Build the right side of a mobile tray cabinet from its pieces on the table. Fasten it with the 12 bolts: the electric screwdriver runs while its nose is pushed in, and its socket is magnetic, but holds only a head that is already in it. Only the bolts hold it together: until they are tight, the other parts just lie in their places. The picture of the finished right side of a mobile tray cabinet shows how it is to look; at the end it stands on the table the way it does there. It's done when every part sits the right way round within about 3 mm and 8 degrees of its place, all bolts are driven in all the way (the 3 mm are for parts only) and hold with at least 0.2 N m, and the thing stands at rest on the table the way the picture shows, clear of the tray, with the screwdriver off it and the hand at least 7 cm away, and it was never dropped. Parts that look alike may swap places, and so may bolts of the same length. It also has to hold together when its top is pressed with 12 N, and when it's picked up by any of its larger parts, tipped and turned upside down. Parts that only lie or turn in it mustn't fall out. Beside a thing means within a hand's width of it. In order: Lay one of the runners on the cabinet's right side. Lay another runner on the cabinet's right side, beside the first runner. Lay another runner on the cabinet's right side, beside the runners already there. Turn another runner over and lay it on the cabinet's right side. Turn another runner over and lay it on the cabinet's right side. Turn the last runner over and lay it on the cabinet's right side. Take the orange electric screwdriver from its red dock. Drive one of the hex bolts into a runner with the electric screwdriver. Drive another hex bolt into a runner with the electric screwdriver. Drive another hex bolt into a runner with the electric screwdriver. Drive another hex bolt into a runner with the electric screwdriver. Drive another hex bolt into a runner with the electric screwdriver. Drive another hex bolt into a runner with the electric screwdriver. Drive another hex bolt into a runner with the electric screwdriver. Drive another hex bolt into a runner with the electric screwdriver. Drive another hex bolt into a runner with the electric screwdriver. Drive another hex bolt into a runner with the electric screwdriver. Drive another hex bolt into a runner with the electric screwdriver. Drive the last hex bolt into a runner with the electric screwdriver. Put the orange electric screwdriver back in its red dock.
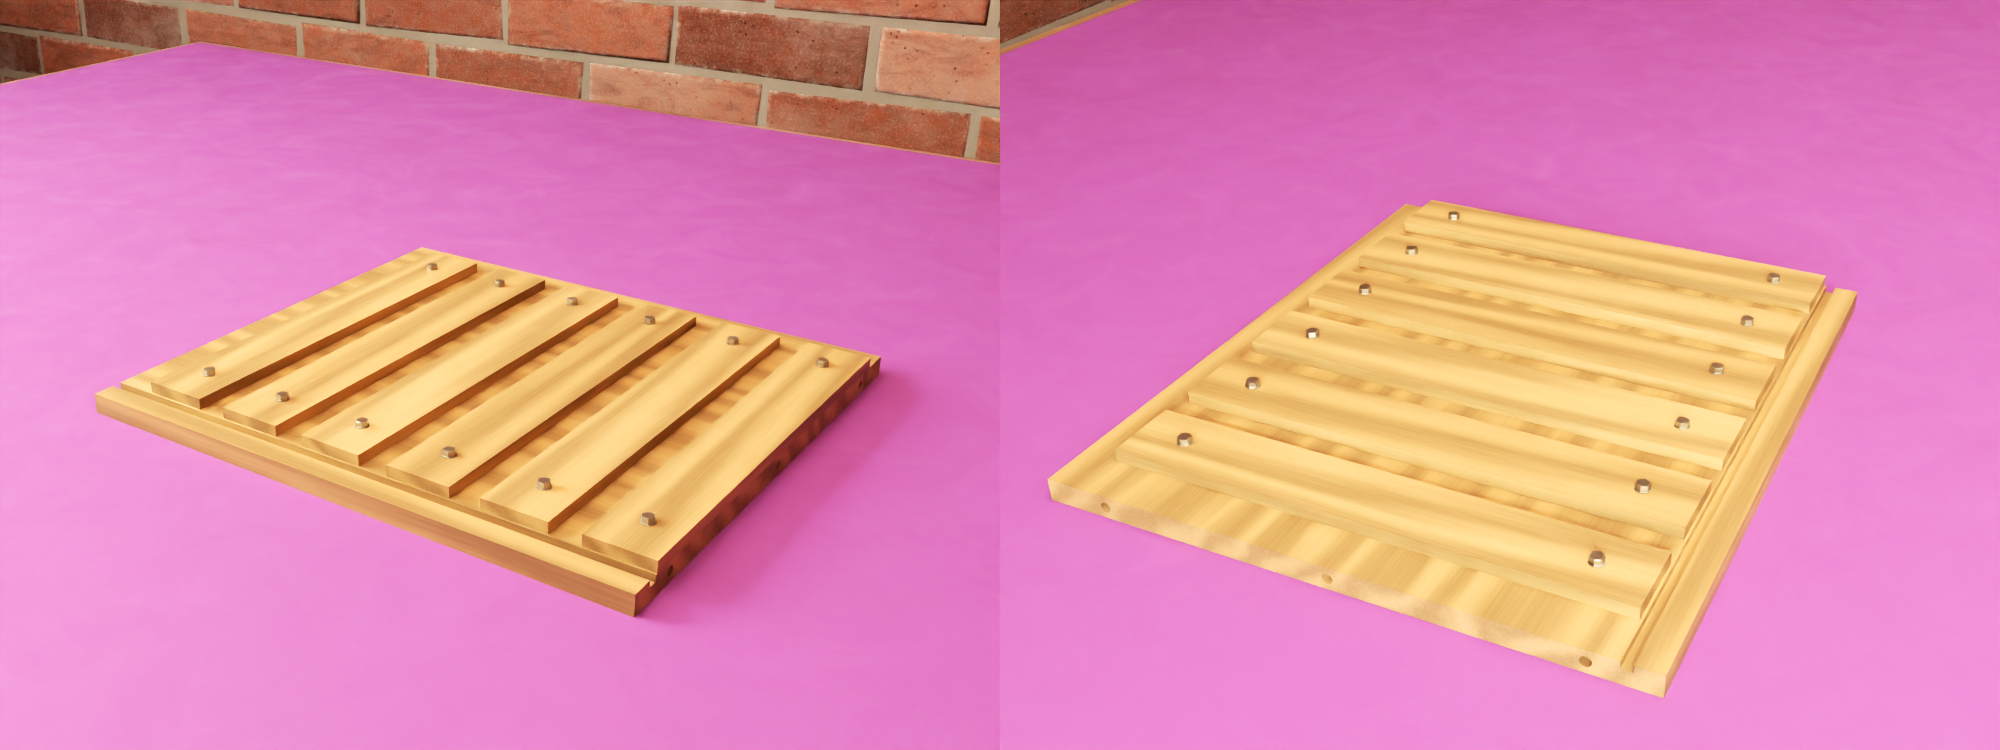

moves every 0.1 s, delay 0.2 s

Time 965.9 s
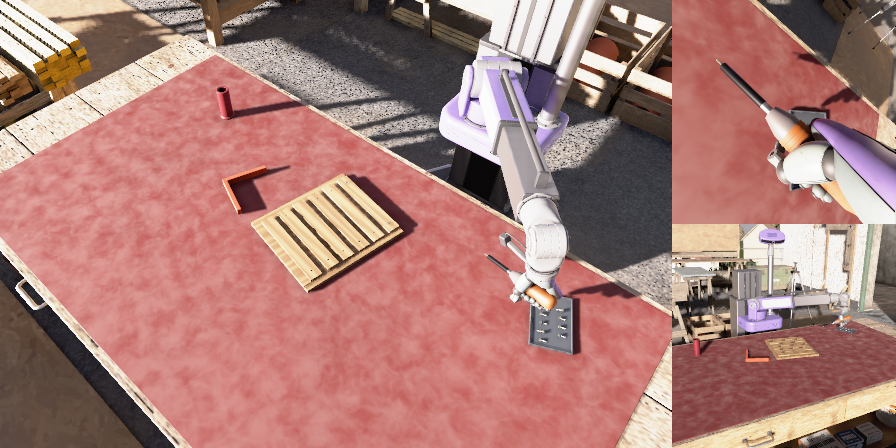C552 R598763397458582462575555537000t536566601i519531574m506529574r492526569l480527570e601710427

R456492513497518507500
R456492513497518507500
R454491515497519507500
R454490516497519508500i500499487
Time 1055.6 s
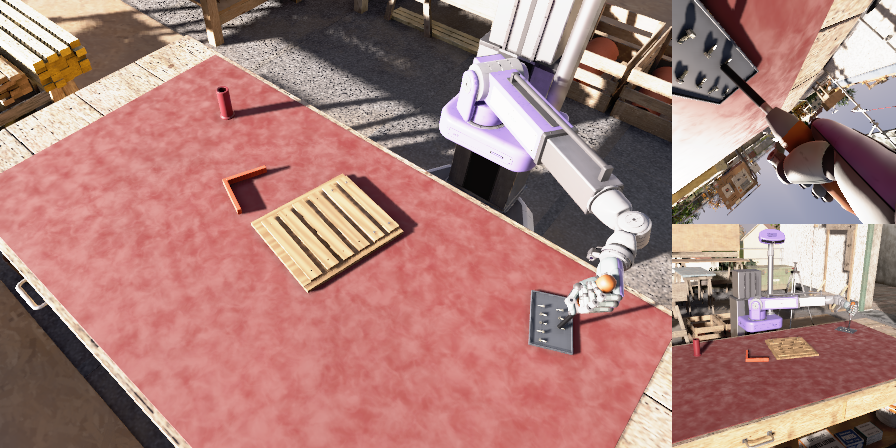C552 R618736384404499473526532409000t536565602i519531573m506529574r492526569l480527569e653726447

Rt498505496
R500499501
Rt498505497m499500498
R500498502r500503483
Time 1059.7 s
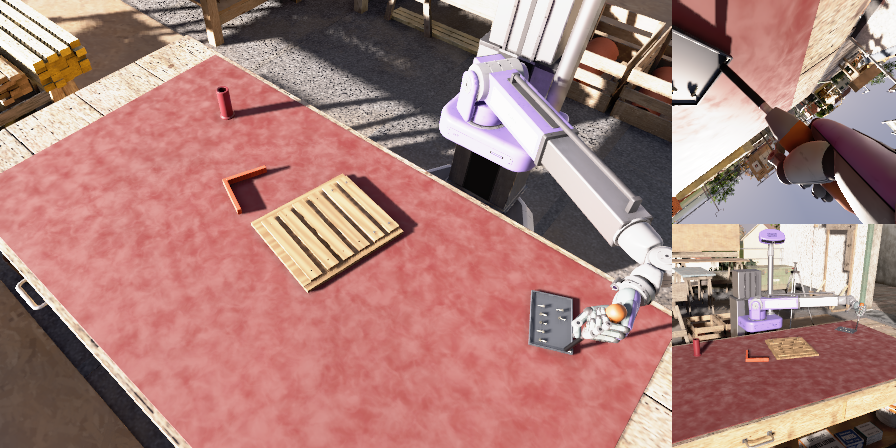C552 R617736372400499498502533406000t536565602i519531573m506529574r492526569l480527569e660725423

Ri501499487
R500498502
R499498504
R498496504t498506497l504501483
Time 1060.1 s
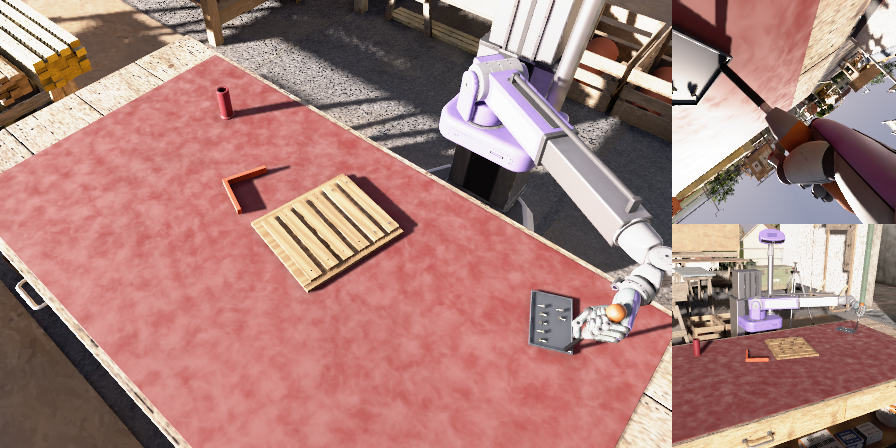C552 R617736372400499498502533406000t536565601i519531574m506529574r492526569l480527569e660725423

R497495503499500499500
R495494503499502496500m500501498
R492495504498504493500l503500483
R486497505498506489500
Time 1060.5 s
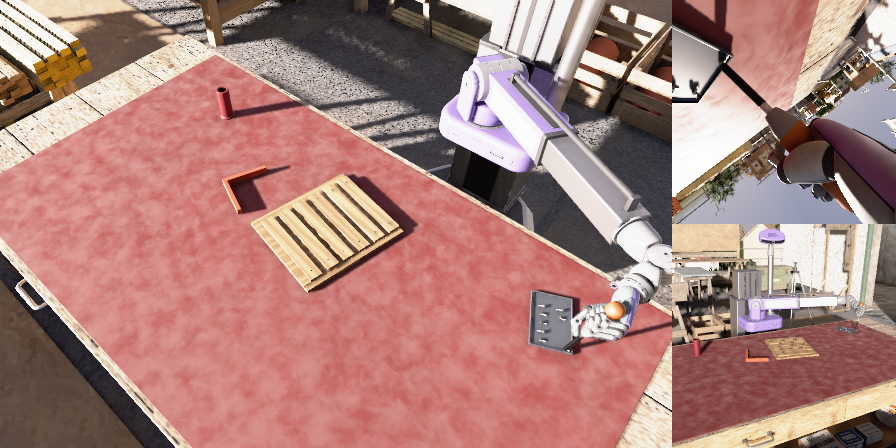C552 R616735373400499498502532405000t536565602i519531573m506529574r492526569l480527569e659725424

R482499507497508485500t498505497
R480501507497510483500
R480503507497511482500m500500498l503500483
R483505507497511483500
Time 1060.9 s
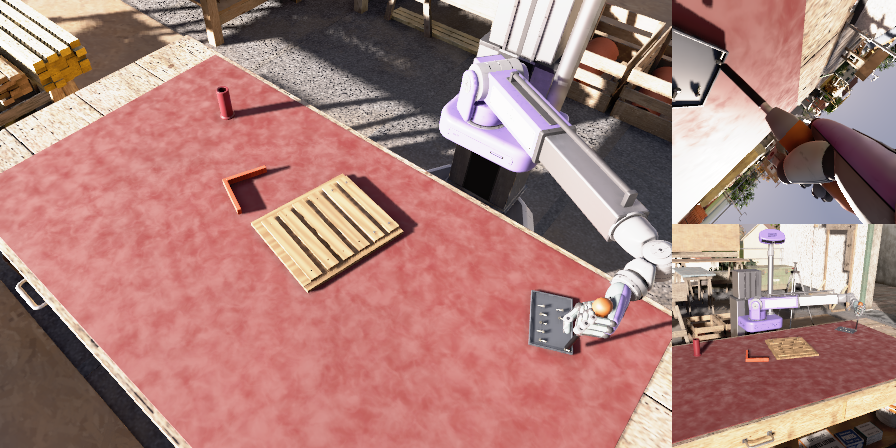C552 R610736375402518508497529404000t536565602i519531573m506529574r492526569l480527569e653718422

R485506508496511483500
R487507507497511483500
R488508507497512483500m500499498l502500483
R489508507498512483500
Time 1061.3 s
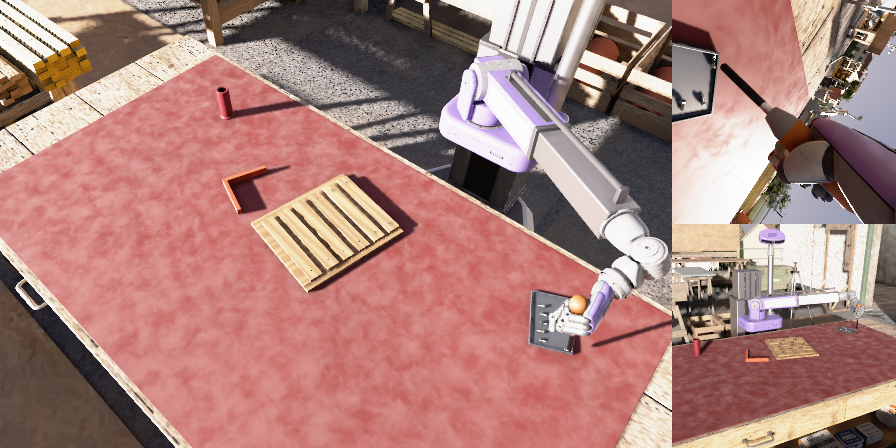C552 R604740378409537519490527404000t536565602i519531573m506529574r492526569l480527569e647714420

R491510509497512483500
R492510509498512484500l503500483
R492512510498513484500i500499487
R495512510498512483500
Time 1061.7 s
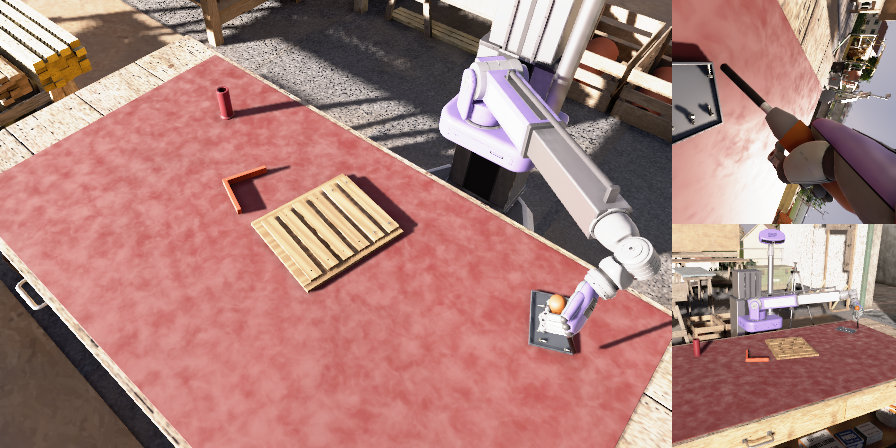C552 R601745381424556532481527406000t536565602i519531573m506529574r492526569l480527569e639710416

R496513510498513483500
R498513510498513484500
R499515510499513484500
R500514510499512484500i501499487
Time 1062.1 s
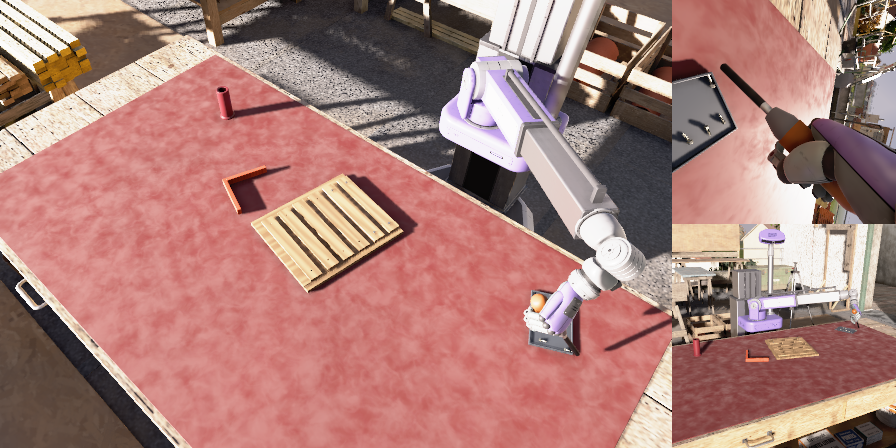C552 R599752385446573543470531410000t536565602i519532573m506529574r492526569l480527569e629709415

R501513511500512484500
R501511510500511486500
R501509509500510488500
R502506507500507492500
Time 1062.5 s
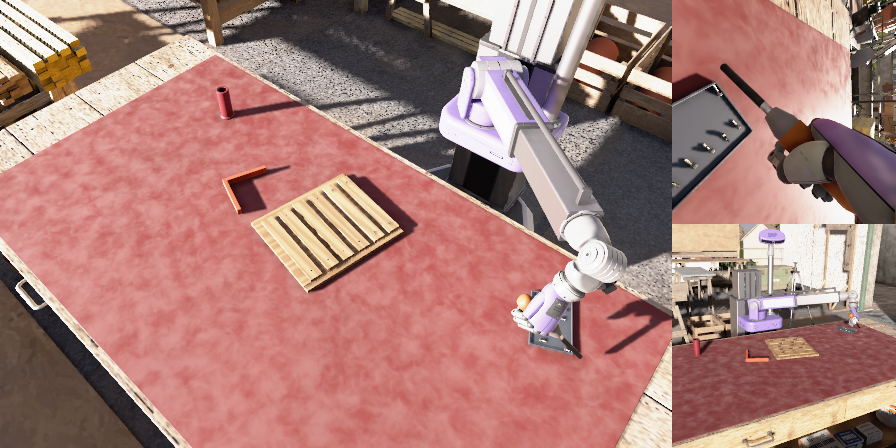C552 R600758389467580549464537415000t536565602i519531573m506529574r492526569l480527569e623709414

R501503505499505495500m500500498
R501500503499502497500
hold
hold
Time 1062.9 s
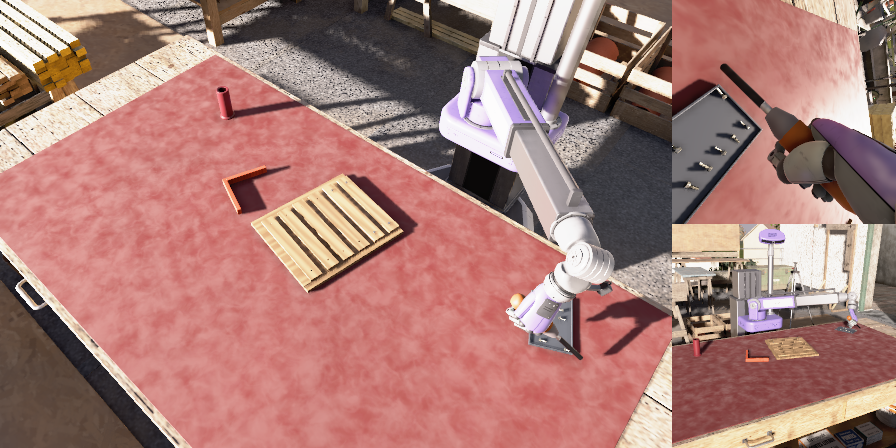C552 R601761391479583552460541418000t536565602i519531573m506529574r492526569l480527569e619711414

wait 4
Rt498504498l504501483
hold
hold
Rl503500483
hold
hold
Rm500501498l503500483
hold
hold
hold
Rm500500498
Rl502500483
Rt498505497
hold
hold
Rl503500483
Rm500499498
R498499503500501499500
R496501507502502497500i502499488
R492505514504505494500
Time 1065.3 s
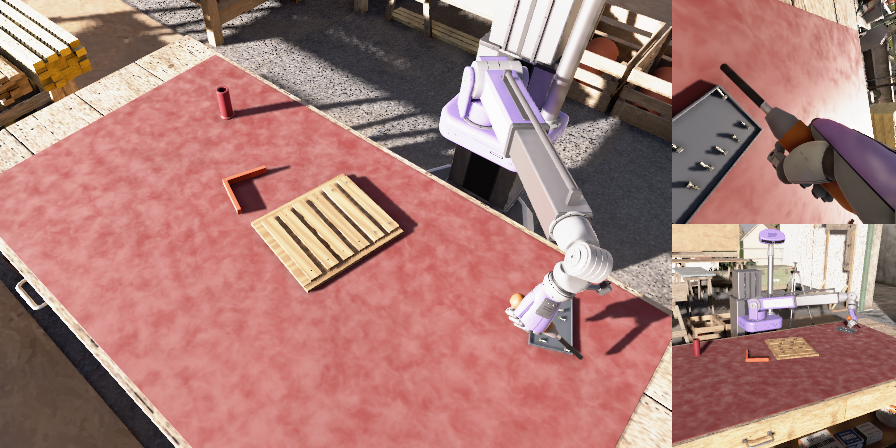C552 R601761391480583552460541418000t536565602i519531573m505529574r492526569l480527569e618710415

R489507521506507491500
R487508524508509489500
R488507523508508489500
R491505517506506491500i501499487
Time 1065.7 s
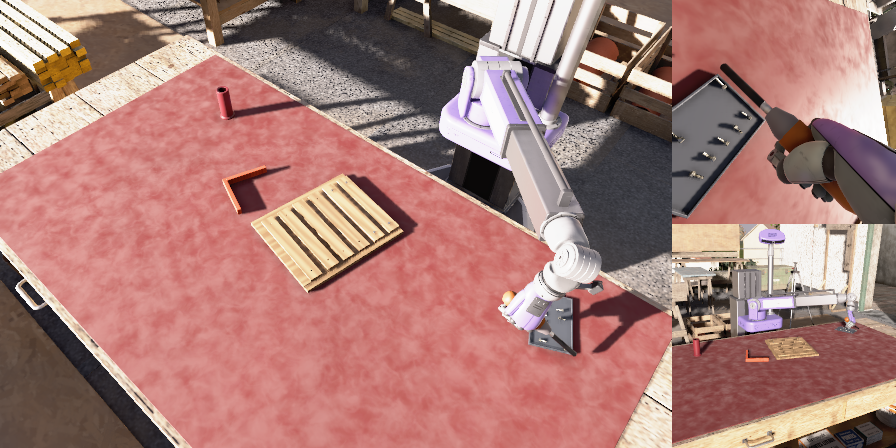C552 R598764397491581558458550424000t537565602i519531574m505529574r492526569l480527569e610712416

R495502511503504495500
R498501505
R500502501m500500498l503501483
R500503500
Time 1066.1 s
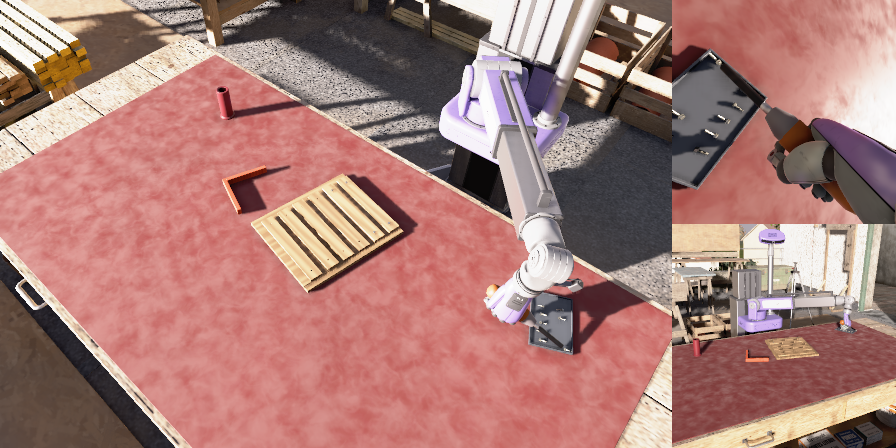C552 R596767403503577564458559431000t537565602i519531574m505529574r492526569l480527569e604714417

R501503500i500499487
R500502500
R500501500l503500483
R500500499
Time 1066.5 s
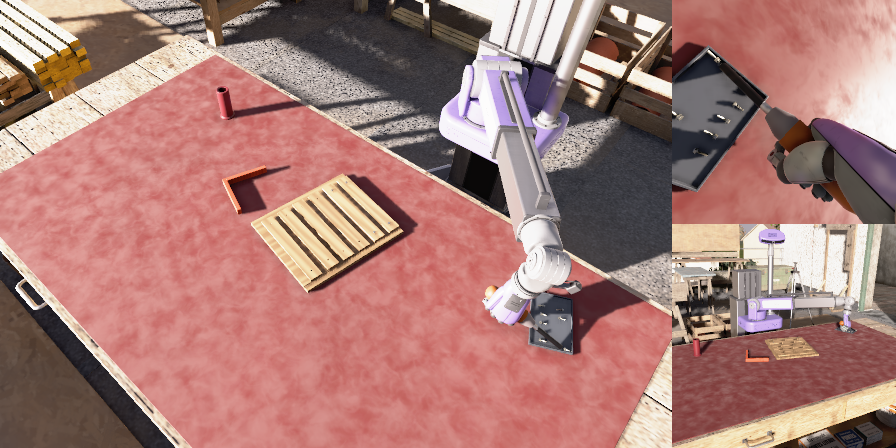C552 R596768403504577564458560431000t537565602i519531573m505529574r492526569l480527569e604716417

R500500499i501499488
R500499498
R499499498
hold
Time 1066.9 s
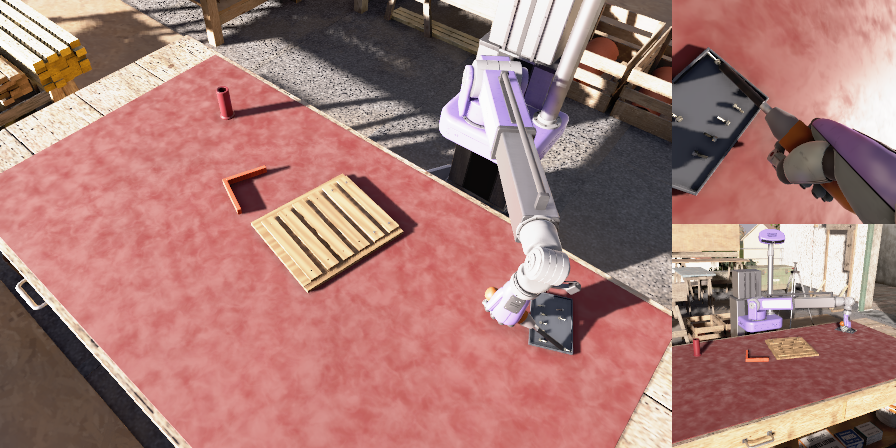C552 R596769403504577564459560431000t536565602i519531573m505529574r492526569l480527569e604716416

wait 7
R500498500l502500483
R500498501
R501497502r499503483
R502497502
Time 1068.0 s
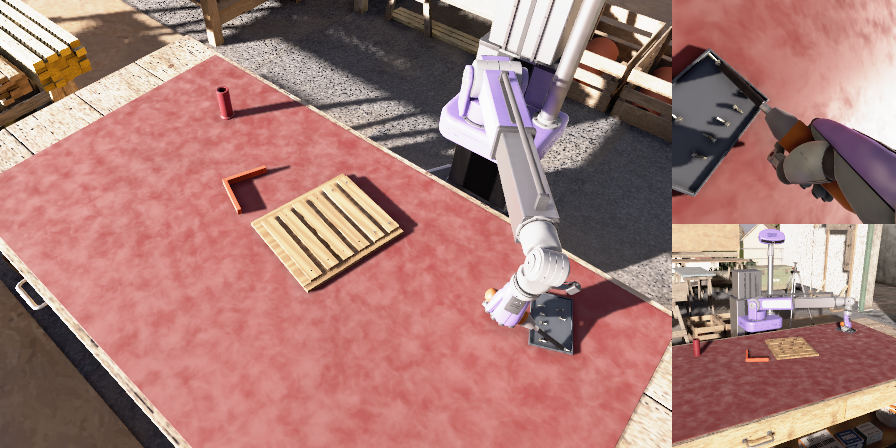C552 R596769402504577564460560430000t536565602i519531573m505529574r492526569l480527569e603716416

R503498501
R503498500t497506496l503500482
R503498500
Rm500501498
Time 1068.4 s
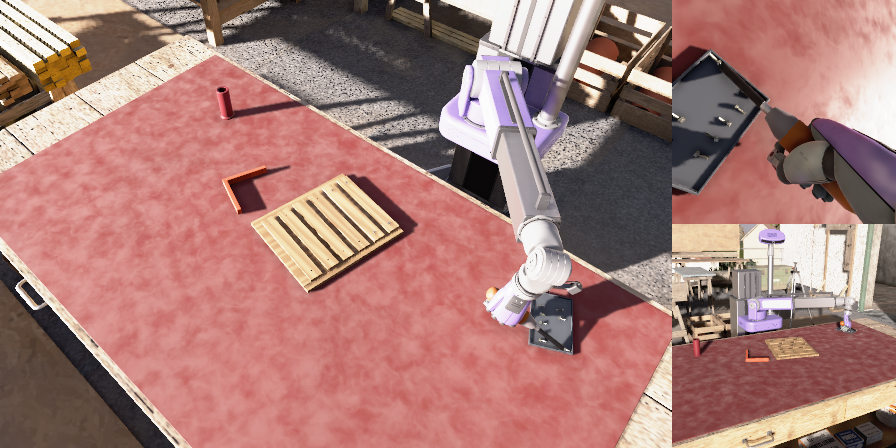C552 R597768402504577564459560431000t536565602i519531573m505529574r491526569l479527569e604716416

R501499500499500501500
R499500499494497504500r500503483
R498500498491495506500
R498500499493496505500m500500498
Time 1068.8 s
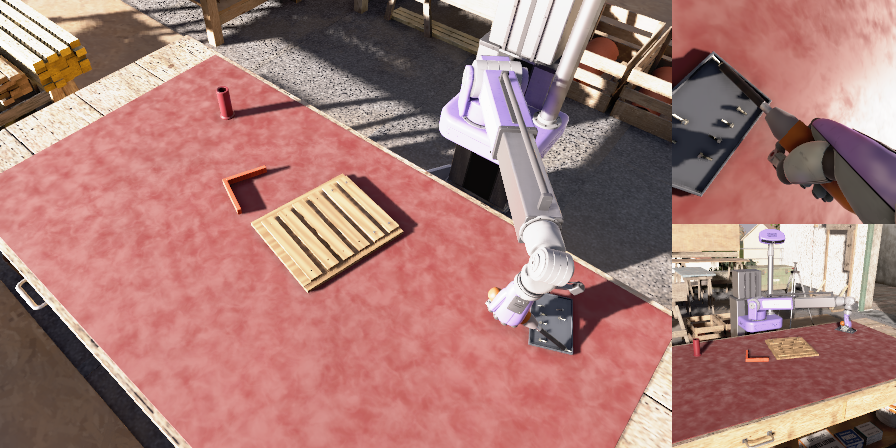C552 R598768402504577564459559431000t536565601i519531573m505529574r491526569l480527569e605715416

R499499500
hold
hold
hold
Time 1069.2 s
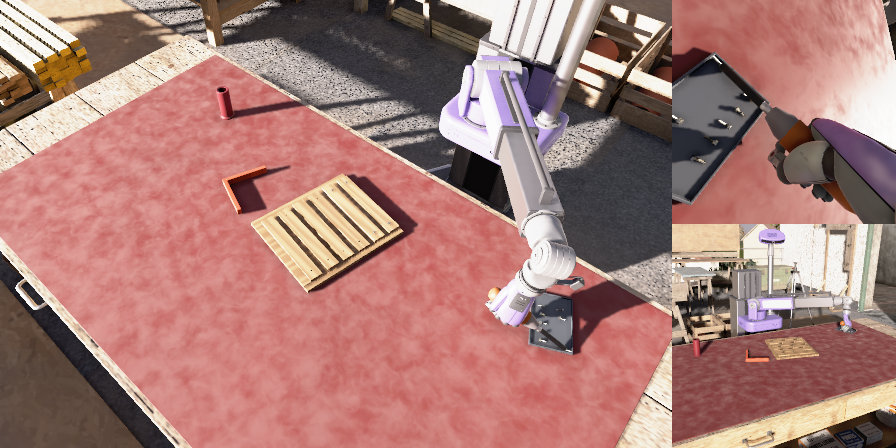C552 R597769401497582557460551424000t536565601i519531573m505529574r492526569l480527569e607716420

Rm500499498
Rt498506497
hold
R501499500
R502499500
R503498501502501500500r500503483
R504497502507504497500
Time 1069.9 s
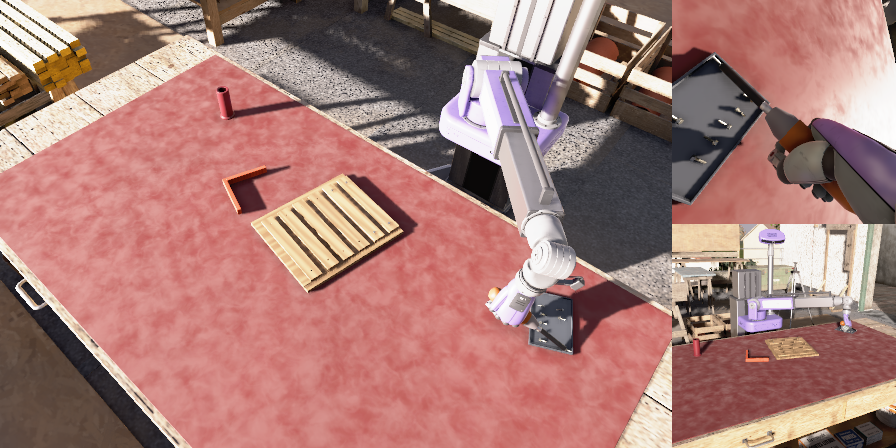C552 R597769401497582557460551424000t536565602i519531573m505529574r492526569l480527569e607716420

R504496502509505496500l504500481
R503497501507504497500m501500498
hold
hold
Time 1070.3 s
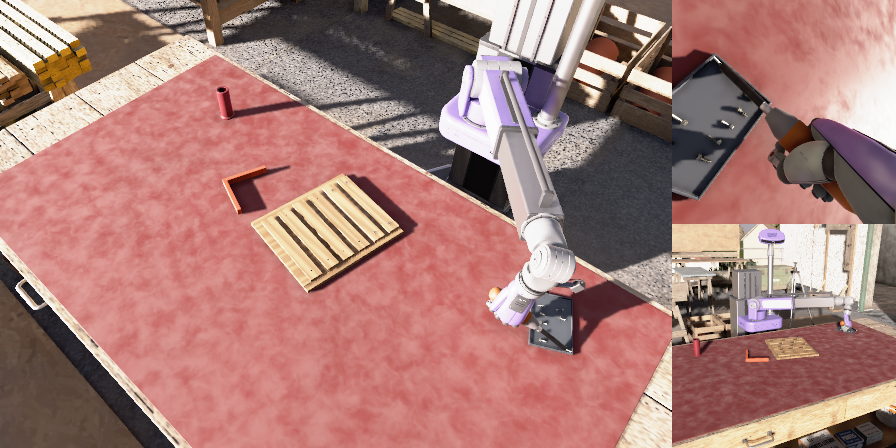C552 R598769402502578562459557429000t536565602i519531573m505529574r492526569l480527569e606715417

Rm500500498l503500482
Rr501503483
hold
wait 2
R499499501
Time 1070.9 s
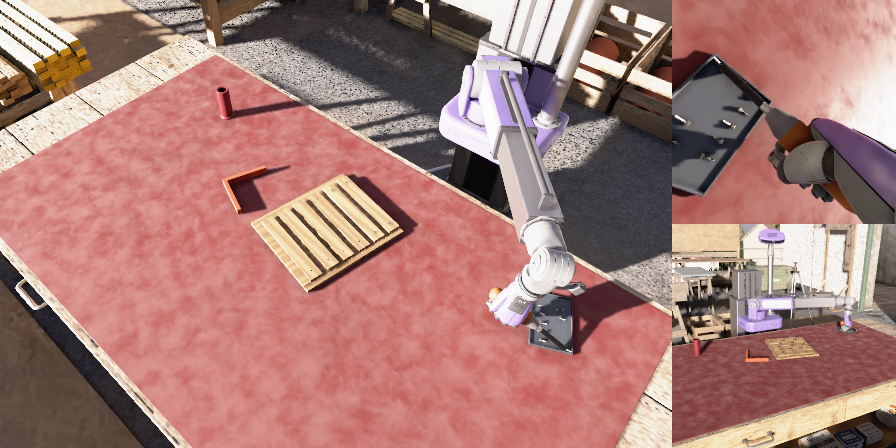C552 R598768402504577564459560431000t536565602i519531573m506529574r492526569l480527569e605715416

R496499503500500501500
R495500502495497503500t499505497r500503483
R494501499490494507500
R495502498486492509500
R495501496485492509500m499500498
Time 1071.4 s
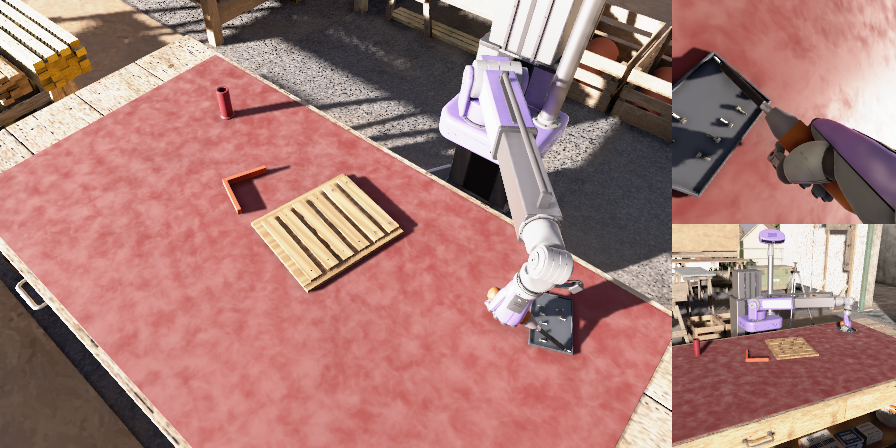C552 R596769402499581559460554426000t537565602i519531573m506529574r492526569l480527569e606716419

R498501497490494506500
R502499497
R504499498499499502500r499503483l502500482
R504499499499500502500
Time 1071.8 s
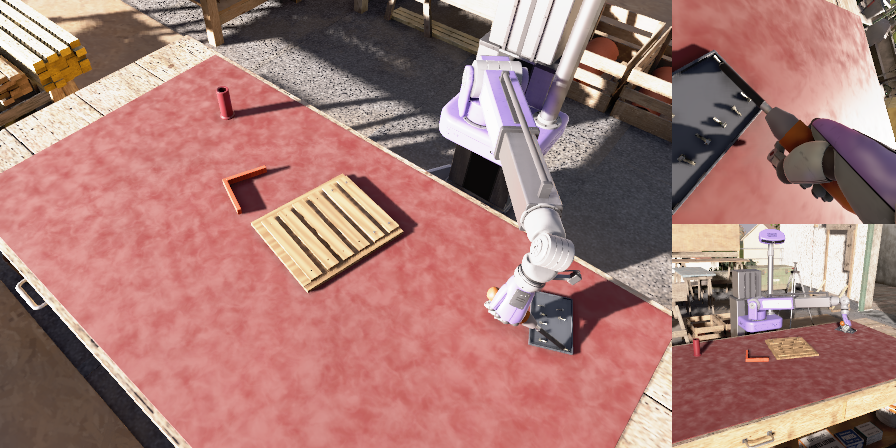C552 R595770400489587547463541417000t537565602i519531573m505529574r492526569l480527569e608717426

R501499499495497504500
R499500497491495506500m501500498
R496500499492495505500l503500482
R495500502495497503500t498505497
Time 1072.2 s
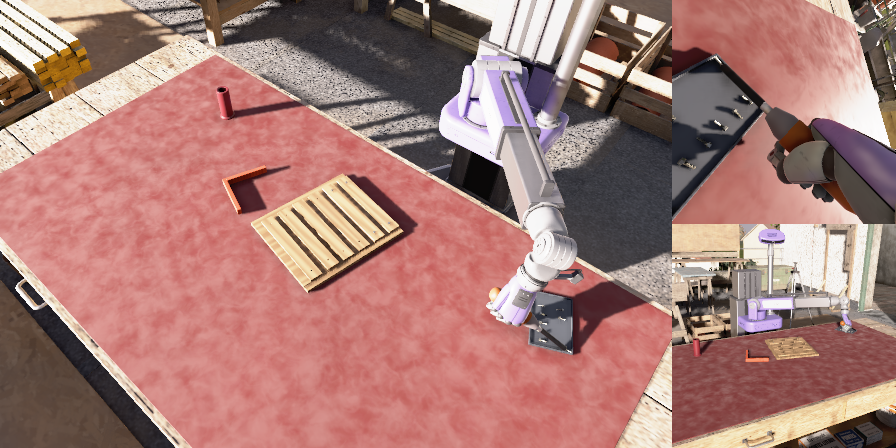C552 R595770398484590541464533413000t537565602i519531573m505529574r491526569l479527569e610718429

R494499500493496504500
R495499497489494507500
R499498496491495506500t497505497
R503498498i501499489
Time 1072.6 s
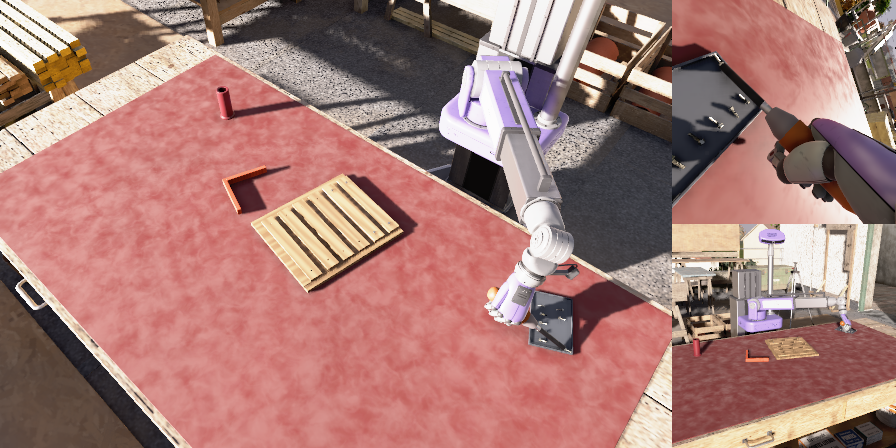C552 R593771398479592532467525409000t537565602i519531573m506529574r491526569l480527569e610719432

R504498499r500503483
R503499500499499501500
R502499498495497503500l503500481
R501499497491495506500
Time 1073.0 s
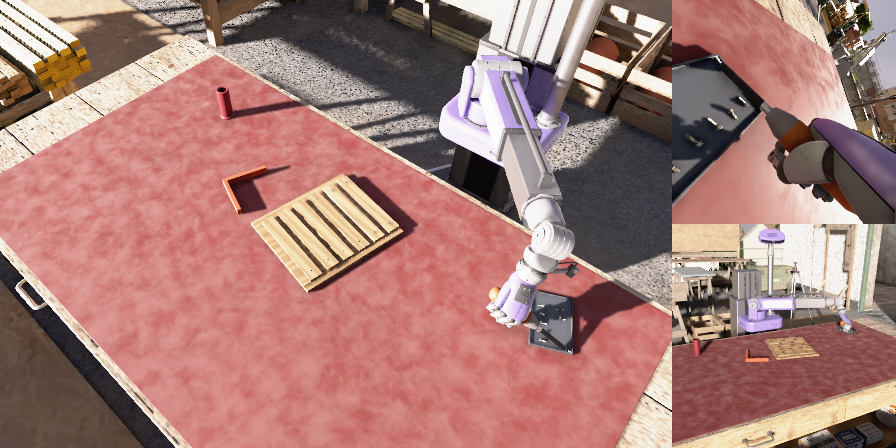C552 R594771396475593526470518406000t536565601i519531574m506529574r492526569l480527569e612720436

R498498499491495505500
R495498501495497503500l504500481
R494498500493496504500m499500498
R495498497489494507500
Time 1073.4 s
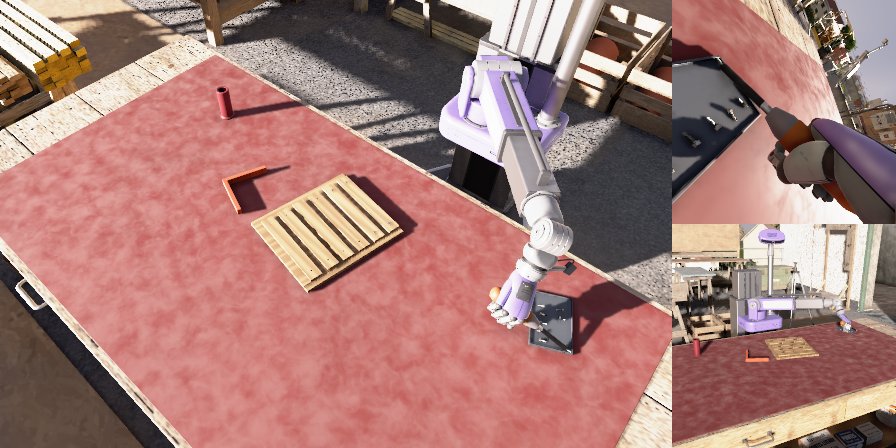C552 R593771395469594515474507404000t536565601i519531574m506529574r492526569l480527569e613723440

R499498497490494506500
R502498497
R503499499l503500482
R503499500
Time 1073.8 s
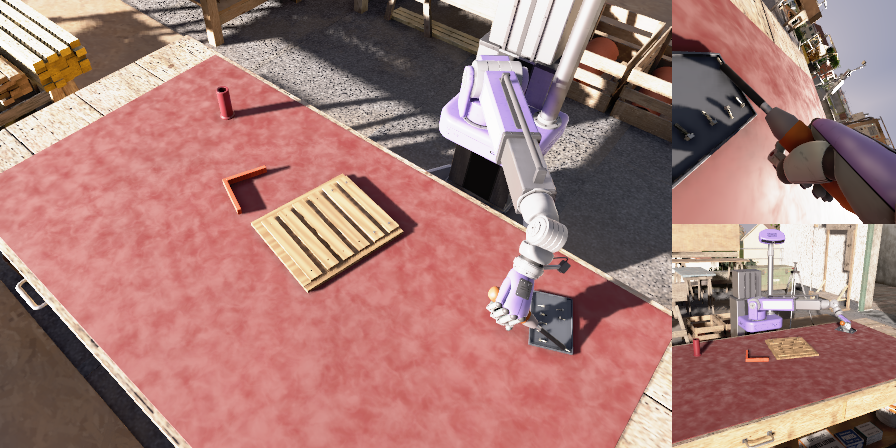C552 R592770393462593502481495402000t536565601i519531574m505529574r492526569l480527569e613726445

R502498499495498503500m501501498
R500497496491495505500
R499496497492495505500
R497496500
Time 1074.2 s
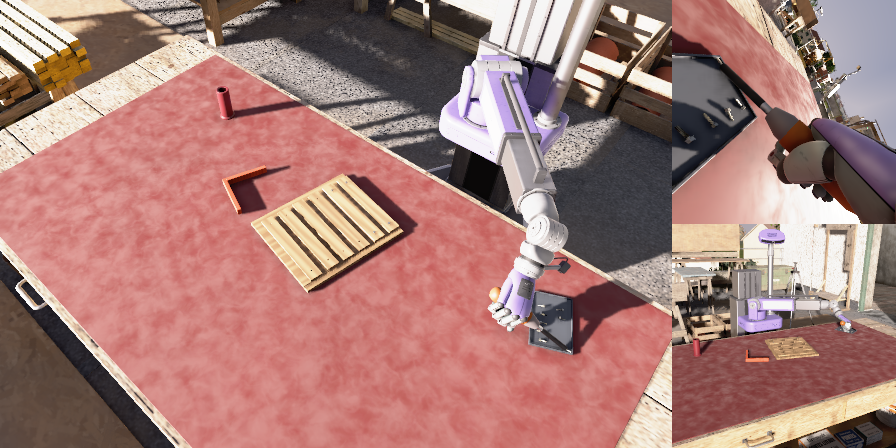C552 R592770392461592498483490402000t536565601i519531574m505529574r492526569l480527569e613727446

R498494502m500500498
R498493503
R499492503
R500491503
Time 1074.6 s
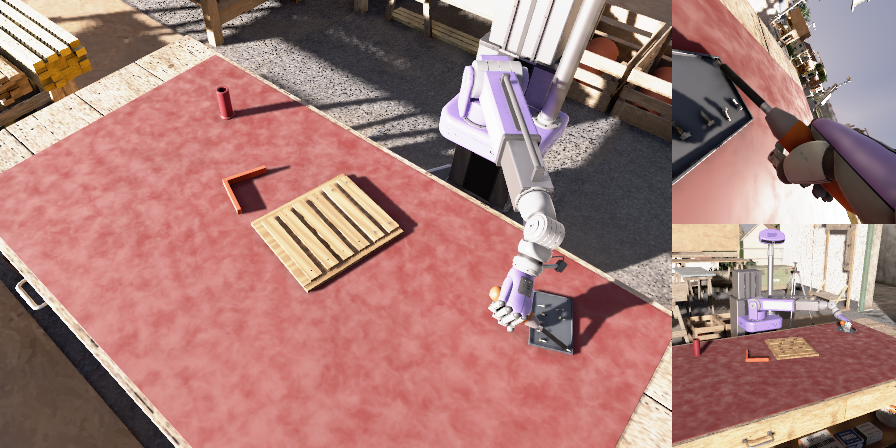C552 R591769391458590492486485402000t536565601i519531574m506529574r492526569l480527569e613728449

R503490501502500501500
R506489499504501503500m500499498
R512485496507502507500r501503483
R516480495510504510500
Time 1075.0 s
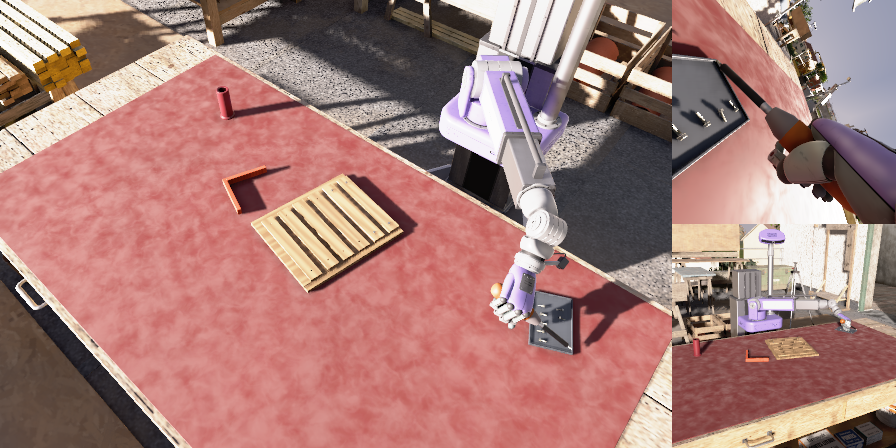C552 R592766392456589494487487402000t536565601i519531574m506529574r492526569l480527569e615725448

R521476494512504511500l502500482
R523475493513504511500r500503483
R520479493510503509500
R514486494507503506500l503500482
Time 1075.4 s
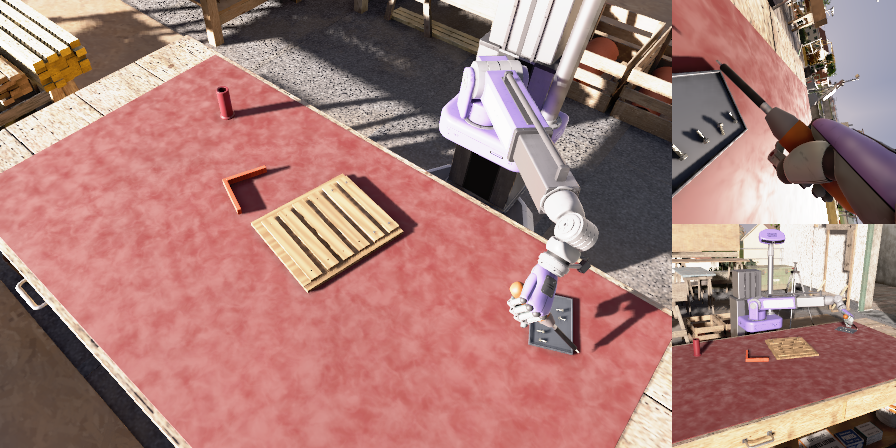C552 R598759390445583507483497401000t536565601i519531574m506529574r492526569l480527569e623720441

R507492497504502503500
hold
hold
hold
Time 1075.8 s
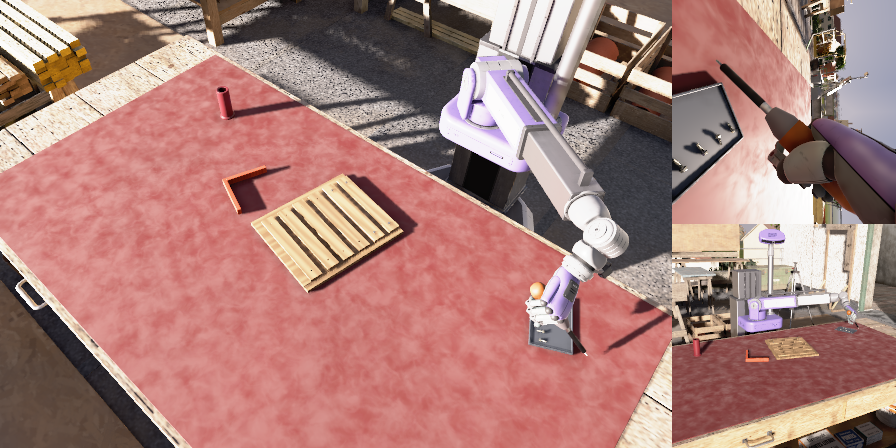C552 R603754388439577516480505402000t536565601i519531574m506529574r492526569l480527569e633716433

Rr499503483
hold
Rl503500482
hold
Rm500500498
hold
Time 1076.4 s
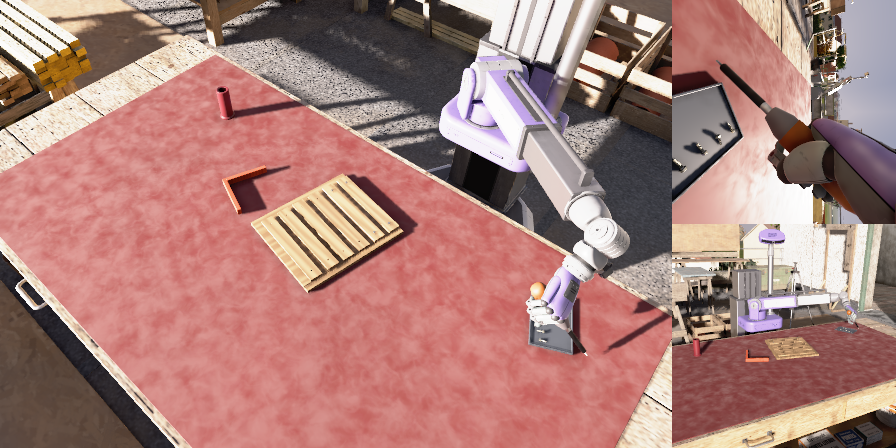C552 R603754388439577516480505402000t536565601i519531574m506529574r491526569l480527569e633715433

hold
hold
Rr500503483
hold
Ri501499488
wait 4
Rm500501499
hold
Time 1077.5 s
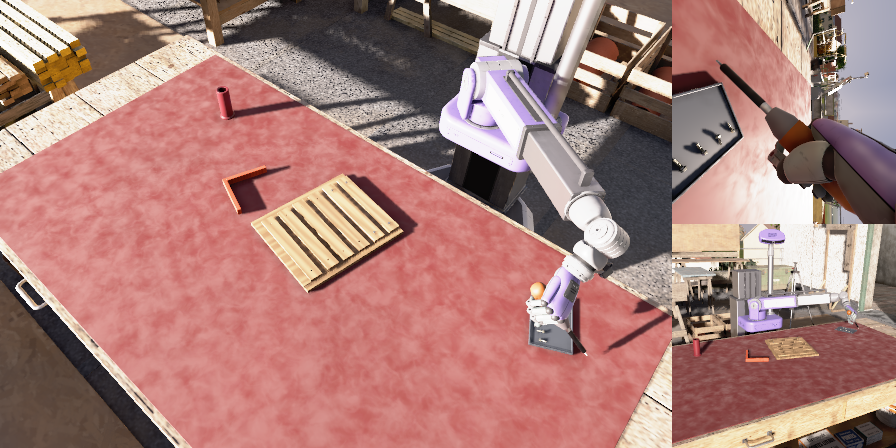C552 R603754388439577516480505402000t536565601i519531573m506529574r492526569l480527569e633715433

hold
hold
Rm500500498
hold
hold
hold
Rl504500482
hold
hold
Rm500499498l503500482
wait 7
Rl503500483
hold
Rm500500498
hold
R498495502
R496491503
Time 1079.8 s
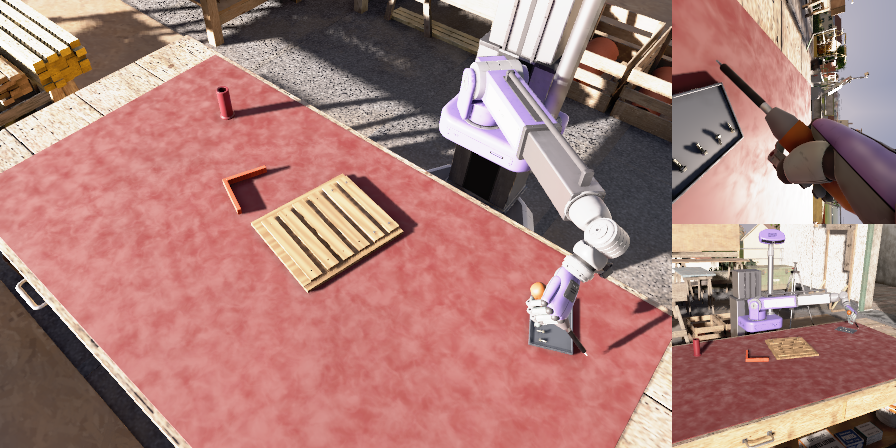C552 R603754388439577516480505402000t536565601i519531573m505529574r492526569l480527569e633715433

R489487508501499501500
R481483514502498502500
R471481522503498503500
R463481527503498504500t498505498
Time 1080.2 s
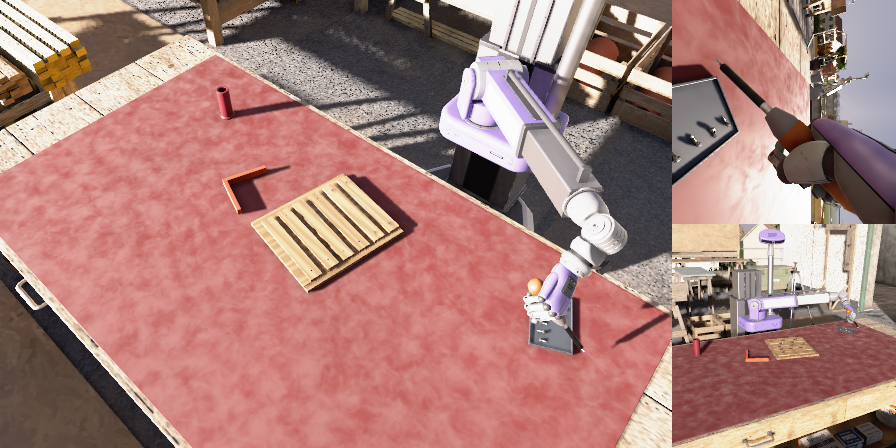C552 R598751391437576517481506402000t536565601i519531573m505529574r492526569l480527569e630712435

R457483530504498505500
R454484530505498505500
R453485530505498505500t498505497
R454485529505497505500
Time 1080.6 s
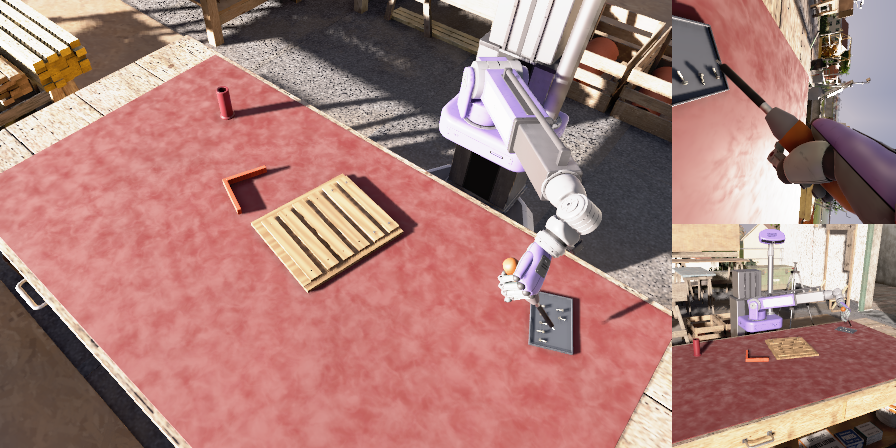C552 R584745400432571518483509402000t536565602i519531573m505529574r492526569l480527569e621709442

R454485529505497505500
R453486529506498505500i501500489l502500483
R451487531506498506500
R451488533506498506500m500501498
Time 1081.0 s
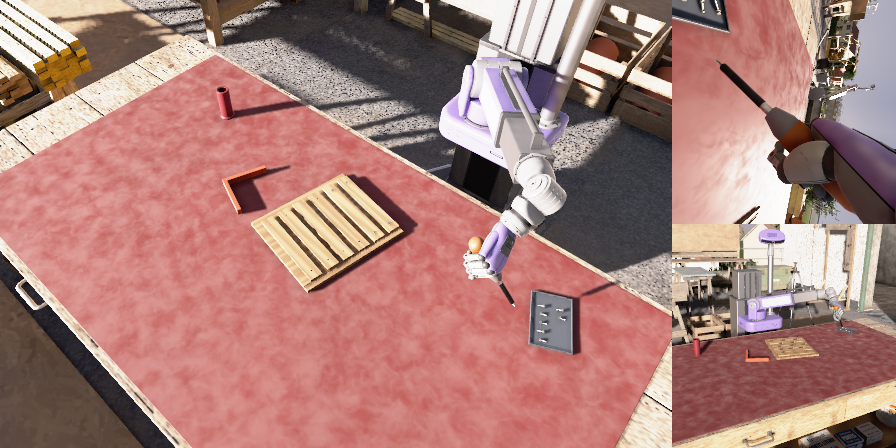C552 R566740411427565520486515402000t536565602i519531573m505529574r492526569l480527569e607706452

R452489533506498506500l503500483
R453491531506498506500
R454493530506498506500
R454495531506498506500t498505496
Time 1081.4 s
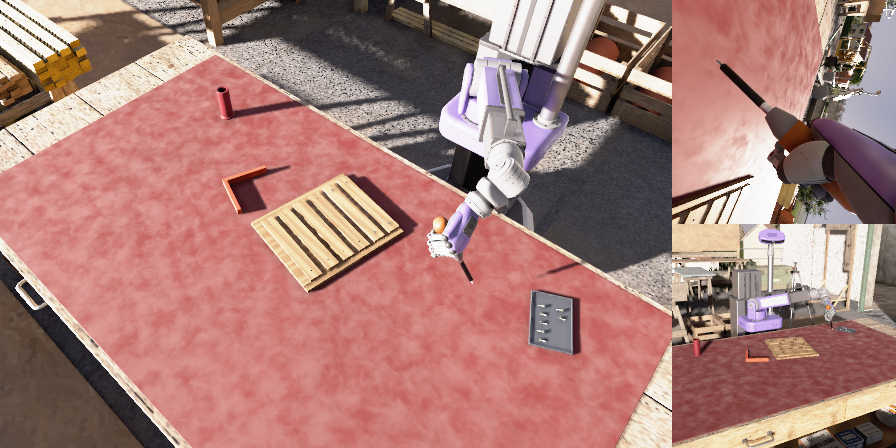C552 R546735423421557523488523403000t536565602i519532574m505529574r492526569l480527569e593704461

R453495532507498506500m500500498
R452494532507498506500
R452495532507499506500i501499488
R453496532507499506500l503500483
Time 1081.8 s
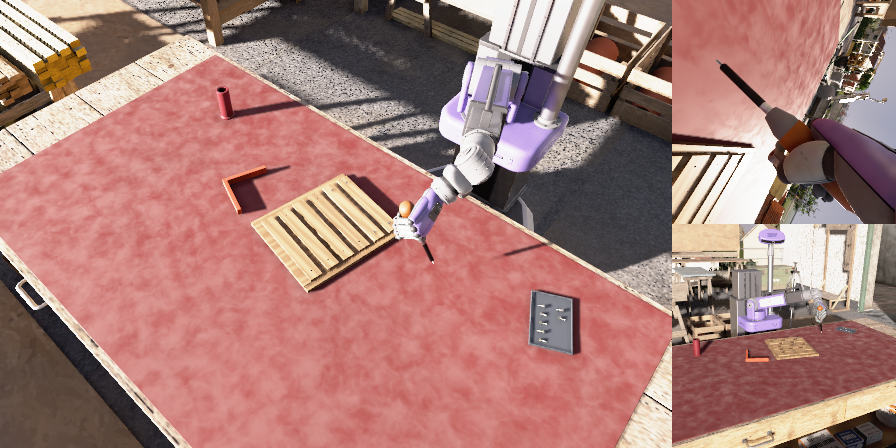C552 R527734435416547526488530405000t536566601i519532574m505529574r492526569l480527569e580705470

R456500528507499505500t498504498m500499498
R460504524506499504500
R470507516504499503500
R482507510502499502500
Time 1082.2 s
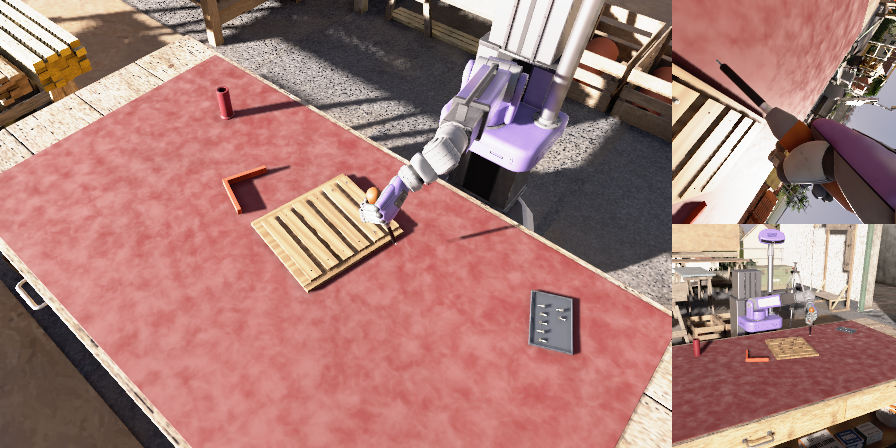C552 R508733446412537528487539409000t536566601i519532574m505529574r492526569l480527569e566706478

R492504505501500501500
hold
hold
R501499501
